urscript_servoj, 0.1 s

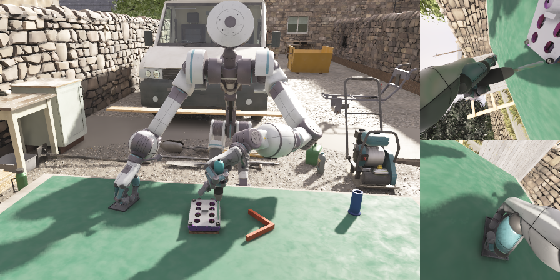R joints 53 29 -16 96 9 -82 41, 810 -360 10, 3 -1 -100, 90 -44 3, 1, tips 24 42 133, 27 73 135, 9 54 92. L joints 83 25 -53 82 28 -33 -47, 1009 45 199, 90 19 -40, -22 98 -3, 0, tips 84 -118 97, 30 -39 89, 7 -40 73. Torso joints 427. Base. Camera 1922 125 689, -94 -12 -33, -13 99 0
servoj([0.9165, 0.5048, -0.2718, 1.6760, 0.1599, -1.4279, 0.7087]) # right
rq_move(253) # right
set_thumb([0.024, 0.042, 0.133]) # right
set_index([0.027, 0.073, 0.135]) # right
set_middle([0.009, 0.054, 0.092]) # right
servoj([1.4469, 0.4387, -0.9276, 1.4289, 0.4927, -0.5827, -0.8119]) # left
rq_move(255) # left
set_thumb([0.084, -0.118, 0.097]) # left
set_index([0.030, -0.039, 0.089]) # left
set_middle([0.007, -0.040, 0.073]) # left
set_torso([0.427])
set_base([0.000, 0.000, 0.0000])

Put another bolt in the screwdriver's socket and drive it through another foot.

servoj([0.9144, 0.5053, -0.2713, 1.6789, 0.1599, -1.4285, 0.7094]) # right
rq_move(249) # right
set_thumb([0.024, 0.041, 0.133]) # right
set_index([0.026, 0.075, 0.135]) # right
set_middle([0.009, 0.054, 0.093]) # right
servoj([1.4497, 0.4398, -0.9287, 1.4304, 0.5006, -0.5887, -0.8117]) # left
set_thumb([0.083, -0.118, 0.098]) # left
set_index([0.031, -0.039, 0.083]) # left
set_middle([0.007, -0.045, 0.071]) # left
set_base([0.000, 0.000, -0.0002])
